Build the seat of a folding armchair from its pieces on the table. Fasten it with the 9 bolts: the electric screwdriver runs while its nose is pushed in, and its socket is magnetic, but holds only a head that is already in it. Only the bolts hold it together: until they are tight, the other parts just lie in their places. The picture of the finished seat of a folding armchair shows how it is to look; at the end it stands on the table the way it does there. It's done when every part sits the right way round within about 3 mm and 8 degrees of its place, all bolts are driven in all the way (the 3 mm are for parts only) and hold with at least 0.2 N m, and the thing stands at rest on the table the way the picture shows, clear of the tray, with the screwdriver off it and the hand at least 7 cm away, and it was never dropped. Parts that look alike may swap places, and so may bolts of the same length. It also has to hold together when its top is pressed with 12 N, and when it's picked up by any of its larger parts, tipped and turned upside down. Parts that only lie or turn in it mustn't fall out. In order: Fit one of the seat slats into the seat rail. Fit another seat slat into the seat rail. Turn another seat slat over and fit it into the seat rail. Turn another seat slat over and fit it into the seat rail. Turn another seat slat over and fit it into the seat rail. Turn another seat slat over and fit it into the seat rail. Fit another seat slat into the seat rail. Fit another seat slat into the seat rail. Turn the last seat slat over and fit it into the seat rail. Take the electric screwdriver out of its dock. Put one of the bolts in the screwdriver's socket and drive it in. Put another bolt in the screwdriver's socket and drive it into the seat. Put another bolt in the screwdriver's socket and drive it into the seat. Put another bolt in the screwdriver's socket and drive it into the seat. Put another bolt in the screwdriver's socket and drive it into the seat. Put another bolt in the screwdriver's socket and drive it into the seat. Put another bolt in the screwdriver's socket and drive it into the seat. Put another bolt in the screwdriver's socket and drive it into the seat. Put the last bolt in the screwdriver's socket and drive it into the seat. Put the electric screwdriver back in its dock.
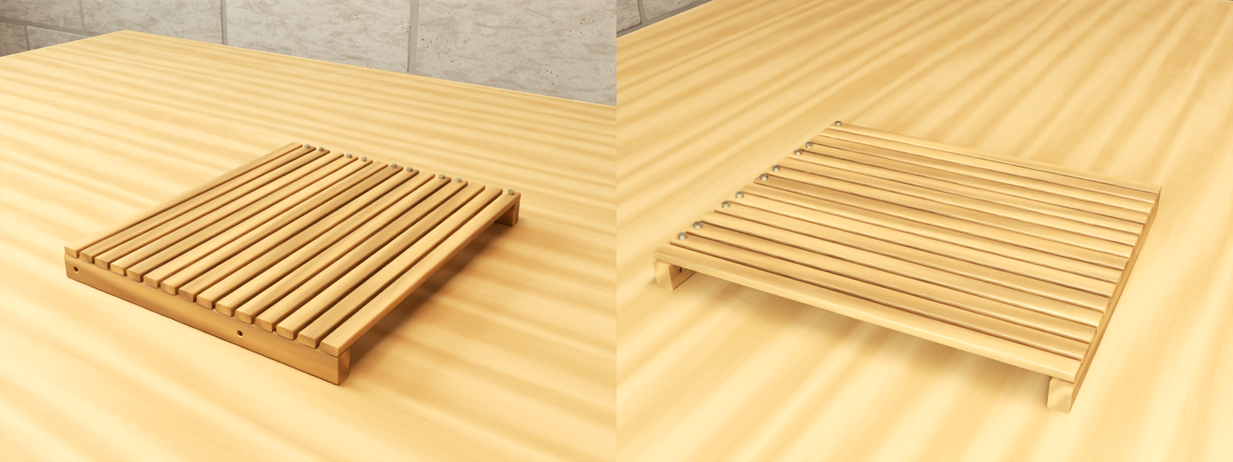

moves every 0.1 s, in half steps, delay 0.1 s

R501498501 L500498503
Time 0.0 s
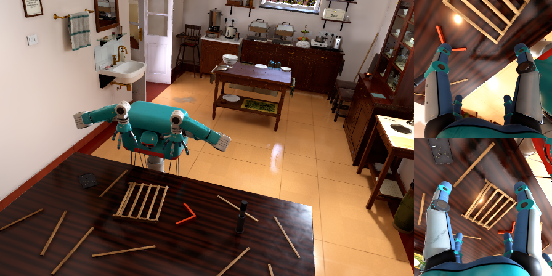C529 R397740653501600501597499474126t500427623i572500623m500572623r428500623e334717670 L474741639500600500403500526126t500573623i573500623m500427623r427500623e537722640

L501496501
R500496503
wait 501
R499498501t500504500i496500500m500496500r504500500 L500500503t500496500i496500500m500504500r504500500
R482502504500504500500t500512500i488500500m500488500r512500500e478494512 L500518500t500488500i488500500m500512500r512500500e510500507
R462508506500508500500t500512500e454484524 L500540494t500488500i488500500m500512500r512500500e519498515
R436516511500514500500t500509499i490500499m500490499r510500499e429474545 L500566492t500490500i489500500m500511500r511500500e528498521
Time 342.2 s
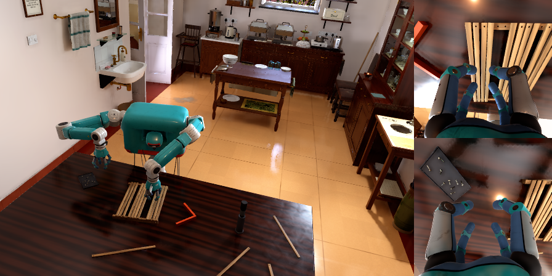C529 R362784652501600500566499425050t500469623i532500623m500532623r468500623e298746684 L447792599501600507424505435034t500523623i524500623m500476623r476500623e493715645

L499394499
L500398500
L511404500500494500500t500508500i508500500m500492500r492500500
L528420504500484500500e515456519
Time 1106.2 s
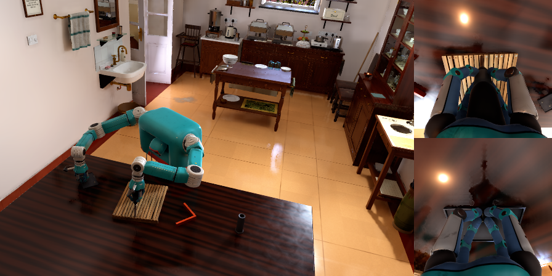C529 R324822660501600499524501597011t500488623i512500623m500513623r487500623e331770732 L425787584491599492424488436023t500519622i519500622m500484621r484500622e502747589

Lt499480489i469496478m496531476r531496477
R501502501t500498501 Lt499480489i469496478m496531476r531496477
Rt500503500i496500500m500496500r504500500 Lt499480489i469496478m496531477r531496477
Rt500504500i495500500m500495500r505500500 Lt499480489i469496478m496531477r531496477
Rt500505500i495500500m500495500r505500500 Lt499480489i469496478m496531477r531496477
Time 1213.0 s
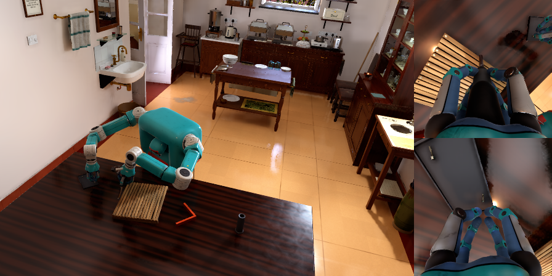C529 R345814655501600499586499449012t500487623i513500623m500513623r488500623e334772726 L405782611469595508406468515022t500519622i520500622m500483622r485500622e487753590

L571486436508446479500t501478487i467499477m504531478r527499481
L570486434506446480500t501478487i467499477m504531478r527499481
L570488434503446480500t501478487i467499477m504531478r527499481
L571488436501446480500t501478487i467499477m504531478r527499481
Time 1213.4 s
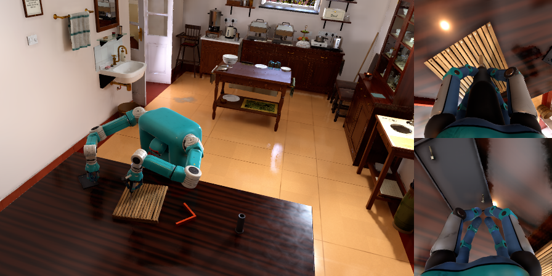C529 R345815655501600500586499450012t500487623i513500623m500513623r488500623e334772726 L420780597481598503405483474022t500519622i520500622m500483622r485500622e498748589

L568488438500448483500t501478487i467499477m504531478r527499481
L560490447498454486500t501478487i467499477m504531478r527499481
L544490462497466489500t501478487i467499477m504531478r527499481
L528492477499478493500t501478487i467499477m504531478r527499481
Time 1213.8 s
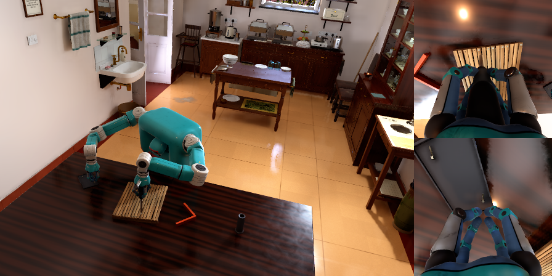C529 R345814655501600500586499450012t500487623i513500623m500513623r488500623e334772726 L433779586492600499418492444022t500519622i520500622m500483622r485500622e507744589

L513494490t501478487i467499477m504531478r527499481
L504496499499498499500t501478487i467499477m504531478r527499481
Lt501478487i467499477m505531478r527499481
Lt501478487i467499477m505531478r527499481
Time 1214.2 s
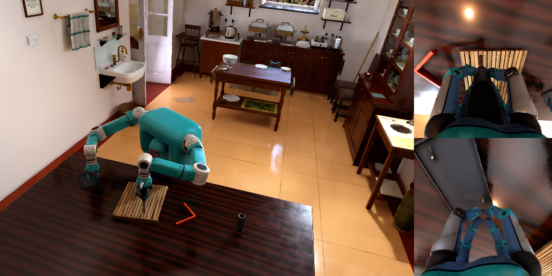C529 R345815655501600500586499450012t500487623i513500623m500513623r488500623e334772726 L437779582495600498424495436022t500519622i520500622m500483622r485500622e509743589

L501494501t501478487i467499477m505531478r527499481
Lt501478487i467499477m505531478r527499481
Lt501478487i467499477m505531478r527499481
Lt501478487i467499477m505531478r527499481
Lt501478487i467499477m505531478r527499481
Lt501478487i467499477m505531478r527499481
Lt501478487i467499477m505531478r527499481
Lt501478487i467499477m505531478r527499482
Lt501478487i467499477m505531478r527499482
Lt501478487i467499477m505531478r527499482
Lt501478487i467499477m505531478r527499482
Lt501478487i467499477m505531478r527499482
Lt501478487i467499477m505531478
Lt501478487i467499477m505531478
Lt501478487i467499477m505531478
Lt501478487i467499477m505531478
Lt501478487i467499477m505531478
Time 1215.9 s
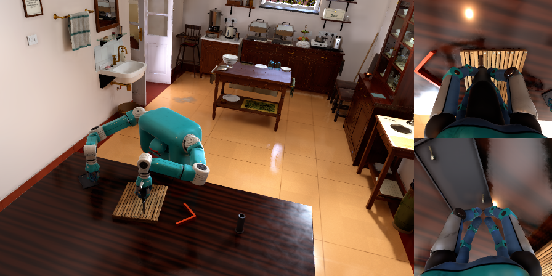C529 R345815655501600500586499450012t500487623i513500623m500513623r488500623e334772726 L436779582495600497423495436022t500519622i520500622m500483622r485500622e509743589

Lt501478487i467499477m505531478
Lt501478487i467499477m505531478
Lt501478487i467499477m505531478
Lt501478487i467499477m505531478r527499482
Lt501478487i467499477m505531478r527499482
Lt501478487i467499477m505531478r527499482
Lt501478487i467499477m505531478r527499482
Lt501478487i467499477m505531478
Lt501478487m505531478
Lt501478487m505531478
Lt501478487m505531478
L501500499t501478487m505531478
L500504494t501478487m505531478
L500508494t501478487m505531478
L500506500t501478487m505531478
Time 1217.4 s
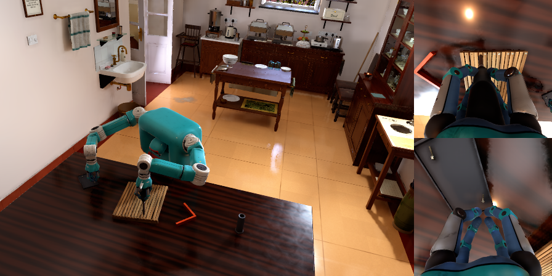C529 R345815655501600500586499450012t500487623i513500623m500513623r488500623e334772726 L436780581495600497424495436022t500519622i520500622m500483622r485500622e509744589

L501504504t501478487m505531478
Lt501478487m505531478
L503498503t501478486m505531478r526500482
Lt501478486m505531478
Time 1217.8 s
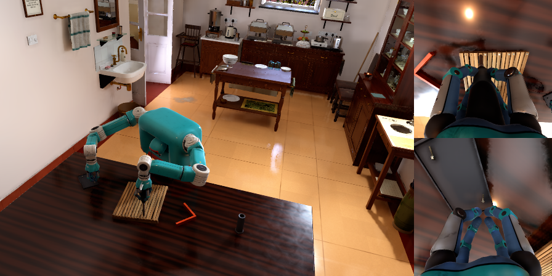C529 R345815655501600500586499450012t500487623i513500623m500513623r488500623e334772726 L436782581495600497423495436022t500519622i520500622m500483622r485500622e509744589

Lt501478487m505531478
Lt501478487m505531478
Lt501478487m505531478
Lt501478487m505530478
Lt501478486m505530478
Lt501478486m505530478
Lt501478486m505530478
Lt501478487m505530478
Lt501478487m505530478
Lt501478486m505530478
Lt501478486m506530478
Lt501478486m506530478
Lt501478486m506530478
Lt501478486m506530478
Lt501478486m506530478
Lt501478486m506530478
Lt501478486m506530478
Lt501478486m506530478
Lt501478486m506530478
L501496501t501478486m506530478
L501498501t501478486m506530478
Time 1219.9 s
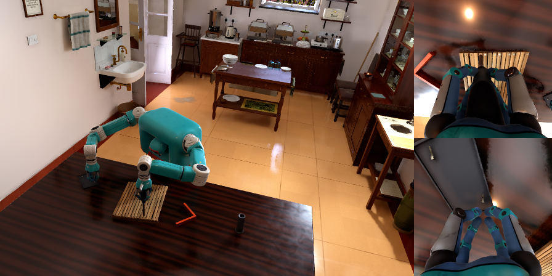C529 R345815655501600500586499450012t500487623i513500623m500513623r488500623e334772726 L436782581495600497423495436022t500519622i520500622m500483622r485500622e509744589

L501500501t501478486m506530478
Lt501478486m506530478
L501498504t501478486m506530478
Lt501478486m506530478
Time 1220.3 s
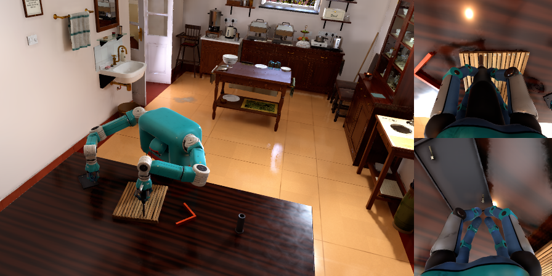C529 R345815655501600500586499450012t500487623i513500623m500513623r488500623e334772726 L436782581495600497423495436022t500519622i520500622m500483622r485500622e509745589

L501498501t501478486m506530478
L501498501t501478487m506530479
L501500501t501478487m506530479
L500500503t501478486m506530478
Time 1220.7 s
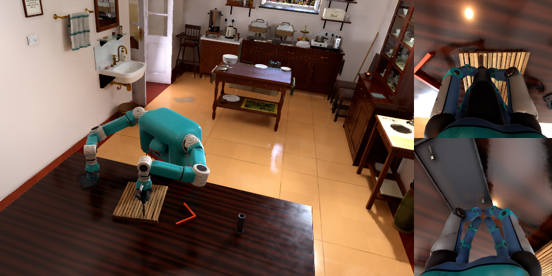C529 R345815655501600500586499450012t500487623i513500623m500513623r488500623e334772726 L436783582495600497423495436022t500519622i520500622m500483622r485500622e509745589

L500500503t501478486m506530478
Lt501478487m506530479
L501498501t501478487m506530479
Lt501478487m506530479
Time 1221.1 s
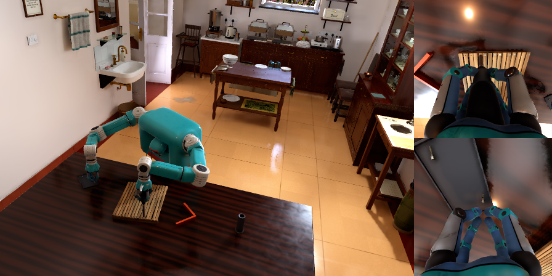C529 R345815655501600500586499450012t500487623i513500623m500513623r488500623e334772726 L436784582495600497424495436022t500519622i520500622m500483622r485500622e509745589

Lt501478487m506530479
Lt501478487m506530479
Lt501478487m506530479
Lt501478487m506530479
Lt501477487m506530479
Lt501477487m506530479
Lt501477486m506530478
L501496501t501477486m506530478
L501498501t501477486m506530478
Lt501477487m506530479r525500483
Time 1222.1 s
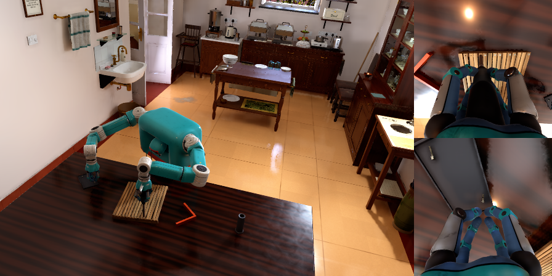C529 R345815655501600500586499450012t500487623i513500623m500513623r488500623e334772726 L436784582495600497424495436022t500519622i520500622m500483622r485500622e509745589

L503498503t501477487m506530479
L503498503t501477486i466500476m506530478
L501500501t501477486m506530479
L501500501t501477486i467500477m506530479
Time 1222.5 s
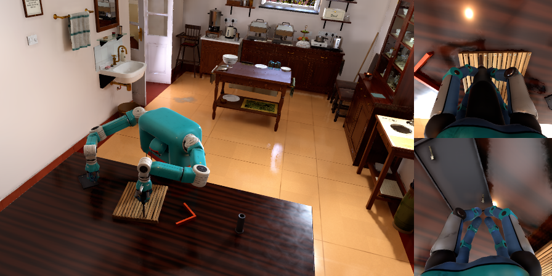C529 R345815655501600500586499450012t500487623i513500623m500513623r488500623e334772726 L436785582495600497424495436022t500519622i520500622m500483622r485500622e509746589

L503500503t501477486m506530479
L503502503t501477486m506530479
Lt501477486m506530479
Lt501477486m506530479
Lt501477486m506530479
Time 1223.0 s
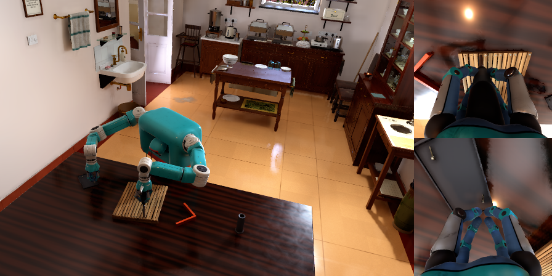C529 R345815655501600500586499450012t500487623i513500623m500513623r488500623e334772726 L436785582495600497424494436022t500519622i520500622m500483622r485500622e510746589

Lt501477486m506530479
Lt501477486m506530479
Lt501477486m506530479
Lt501477486m506530479
Lt501477486m506530479
Lt501477486m506530479
Lt501477486m506530479
Lt501477486m507530479
Lt501477486m507530479r525501483
Lt501477486m507530479r525501483
Lt501477486m507530479r525501483
Lt501477486m507530479r525501483
Lt501477486i467501477m507530479r525501483
Lt501477486i467501477m507530479r525501483
Lt501477486i467501477m507530479r525501483
Lt501477486i467501477m507530479r525501483
Lt501477486i467501477m507530479r525501483
Lt501477486i467501477m507530479r525501483
Lt501477486i467501477m507530479r525501483
Lt501477486i467501477m507530479r525501484
Lt501477486i467501477m507530480r525501484
Lt501477486i467501477m507530480r525501484
Lt501477486i467501477m507530480r525501484
Lt501477486i467501477m507530480r525501484
Lt501477486i467501477m507530480r525501484
Lt501477486i467501477m507530480r525501484
Lt501477486i467501477m507530480r525501484
Lt501477486i467501477m507530480r525501484
Lt501477486i467501477m507530480r525501484
Lt501477486i467501477m507530480r525501484
Lt501477486i467501477m507529480r525501484
Lt501477486i467501477m507529480r524501484
Lt501477486i467501477m507529480r524501484
Lt501477486i467501477m507529480r524501484
Lt501477486i467501477m507529480r524501484
Lt501477486i467501477m507529480r524501484
Lt501477486i467501477m507529480r524501484
Lt501477486i467501477m507529480r524501484
Lt501477486i467501477m507529480r524501484
Lt501477486i467501477m507529480r524501484
Lt501477486i467501477m507529480r524501484
Lt501477486i467501477m507529480r524501484
Lt501477486i467501477m507529480r524501484
Lt501477486i467501477m507529480r524501484
Lt501477486i467501477m507529480r524501484
Lt501477485i467501476m507529479r524501484
Lt501477485i467501476m507529479r524501484
Lt501477486i467501477m507529479r524501484
Lt501477486i468501478m507529479r524501484
Lt501477486i468501478m507529480r524501484
Lt501477486i467501477m507529479r524501484
Lt501477486i467501477m507529479r524501484
Lt502477486i467501477m507529479r524501484
Lt502477486i468501478m507529480r524501484
Lt502477486i468501478m507529480r524501484
Lt502477486i467501477m507529479r524501484
Lt502477486i467501477m507529479r524501484
Lt502477486i467501477m507529479r524501484
Lt502477486i468501478m507529480r524501484
L503504500t502477486i468501478m508529480r524501484
L503506500t502477486i467501477m508529479r524501484
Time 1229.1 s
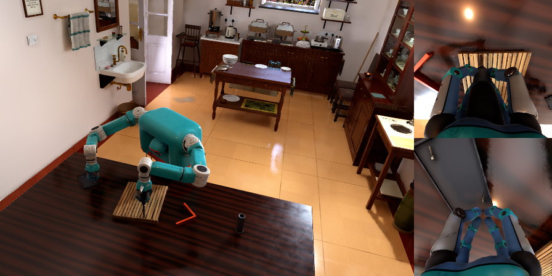C529 R345815655501600500586499450012t500487623i513500623m500513623r488500623e334772726 L436785582495600497424494436022t500519622i520500622m500483622r485500622e510746589

L503506500t502477486i467501477m508529480r524501484
L503506500t502477486i467501477m508529480r524501484
R500496500 L501508501t502477487i467501478m508529480r524502485
L500506500t502477486i468501478m508529480r524502484
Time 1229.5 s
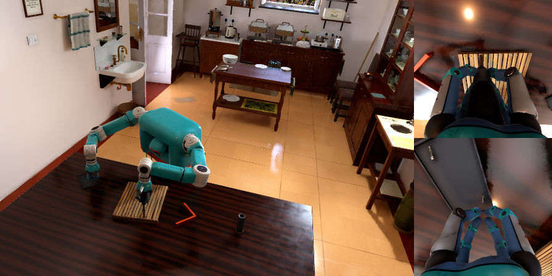C529 R345815655501600500586499450012t500487623i513500623m500513623r488500623e334772726 L437786582495600497424494436022t500519622i520500622m500484622r485500622e510746589

L500506500t502478486i468501478m508529479r524502484
L503508500t502477486i468501478m508529480r524502484
Lt502477486i468501478m508529480r524502485
L504508502t502477486i467501477m508529480r524502484
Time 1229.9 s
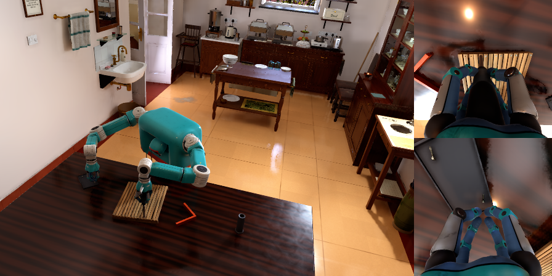C529 R345815655501600500586499450012t500487623i513500623m500513623r488500623e334772726 L437786582495600497424494436022t500519622i520500622m500483622r485500622e510746589

Lt502477486i467501477m508529480r524502484
L501508501t502477486i468501478m508529480r524502484
Lt502477486i468501478m508529480r524502484
L499510501t502477486i468501478m508529480r524502484
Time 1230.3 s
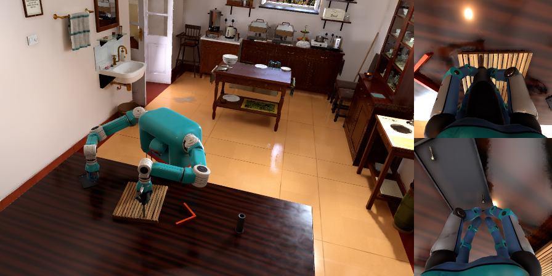C529 R345814655501600500586499450012t500487623i513500623m500513623r488500623e334772726 L437786582495600497424494436022t500519622i520500622m500484622r485500622e510746589

Lt502477486i468501478m508529480r524502484
L500508500t502477486i468502479m508529480r524502485
Lt502477486i468502479m508529480r523502485
L503508500t502477486i468502478m508529480r524502485
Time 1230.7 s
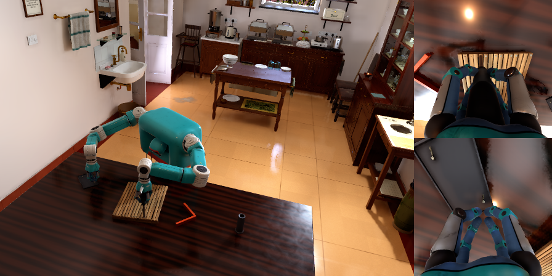C529 R345814655501600500586499450012t500487623i513500623m500513623r488500623e334772726 L436787582495600497424494436022t500519622i520500622m500483622r485500622e510747589

Lt502477486i468502478m508529480r524502485
Lt502478486i468502478m508529480r523502485
Lt502477486i468502478m508529480r523502485
Lt502477486i468502478m508529480r523502485
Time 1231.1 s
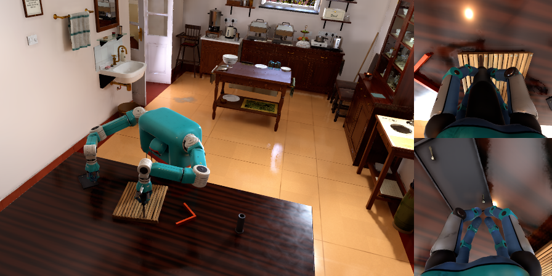C529 R345814655501600500586499450012t500487623i513500623m500513623r488500623e334772726 L436787582495600497424494436022t500519622i520500622m500483622r485500622e510747589

Lt502477486i468502478m508529480r523502485e500516500
Lt502478486i468502478m508529480r523502485
Lt502477486i468502478m508529480r523502485
L503508503499500501500t502477486i467502478m508529480r523502485
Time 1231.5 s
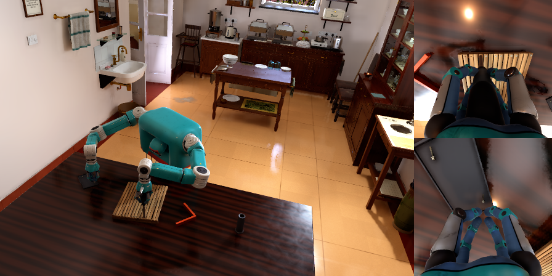C529 R345814655501600500586499450012t500487623i513500623m500513623r488500623e334772726 L437787582495600497424494436022t500519622i520500622m500483622r485500622e510748589

L507510507496500504500t502477486i468502478m508529480r523502485
L511512509493500507500t502477486i468502478m508529480r523502485
L510512507494500508500t502478486i468502478m508529480r523502485
L507512504t502478486i468502478m508529480r523502485
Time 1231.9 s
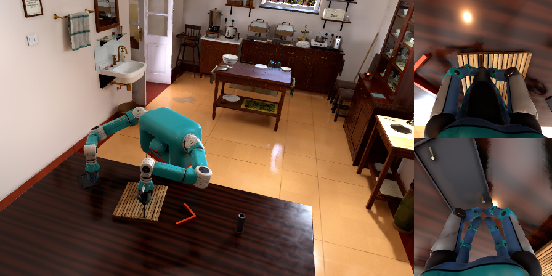C529 R345814655501600500586499450012t500487623i513500623m500513623r488500623e334772726 L437787583492599494424490436022t500519622i520500622m500483622r485500622e512748590

L503512503499500501500t502477486i468502479m508529480r523502485
L500512500t502477486i468502478m508529480r523502485
Lt502477486i468502479m508529480r523502485
L501512499t502477486i468502479m508529480r523502485
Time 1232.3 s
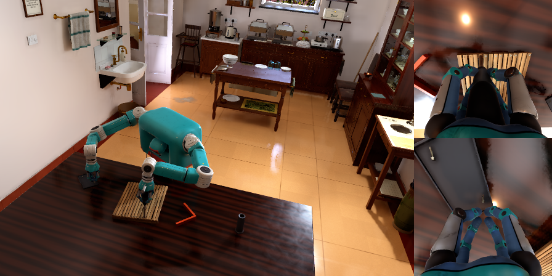C529 R345814655501600500586499450012t500487623i513500623m500513623r488500623e334772726 L438787583490599492424487436022t500519622i520500622m500483622r485500622e514748590

Lt502478486i468502478m508529480r523502485
Lt502477486i468502478m508529480r523502485
L500512500t502477486i468502478m508529480r523502485
Lt502477486i468502478m508529480r523502485
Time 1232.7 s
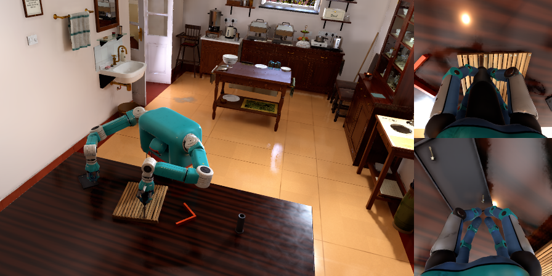C529 R345814655501600500586499450012t500487623i513500623m500513623r488500623e334772726 L438787583490599492424487436022t500519622i520500622m500483622r485500622e514748590

Lt502478486i468502478m508529480r523502485
Lt502478486i468502479m508529480r523502485
Lt502477486i468502478m508529480r523502485
L501512499t502477486i468502478m508529480r523502485
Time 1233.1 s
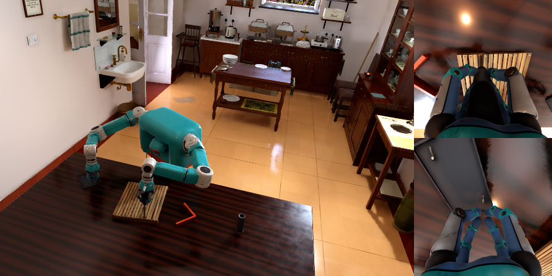C529 R345814655501600500586499450012t500487623i513500623m500513623r488500623e334772726 L438787583490599492424487436022t500519622i520500622m500483622r485500622e514748590

Lt502478486i468502478m508529480r523502485
Lt502478486i468502478m508529480r523502485
L500512500t502478486i468502478m508529480r523502485
Lt502477486i468502478m508529480r523502485
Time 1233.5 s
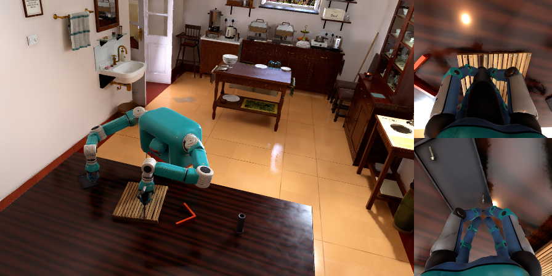C529 R345814655501600500586499450012t500487623i513500623m500513623r488500623e334772726 L438788583490599492424487436022t500519622i520500622m500483622r485500622e514748590

Lt502477486i469502479m508529480r523502485
Lt502478487i468502479m508529481r523502486
L501512499t502478486i468502478m508529480r523502485
Lt502478486i468502478m508529480r523502485
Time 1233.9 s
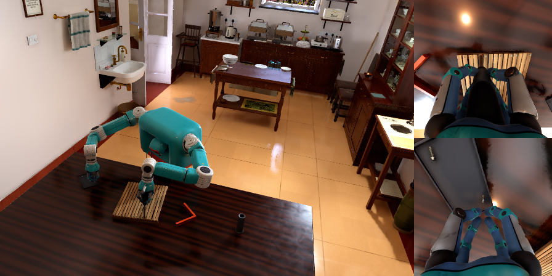C529 R345814655501600500586499450012t500487623i513500623m500513623r488500623e334772726 L438788583490599492424487436022t500519622i520500622m500483622r485500622e514748590

Lt502477486i468502478m509529480r523502485
L500512500t502478486i468502478m509529480r523502485
Lt502478486i469502479m509529480r523502485
Lt502477486i468502479m509529480r522502486
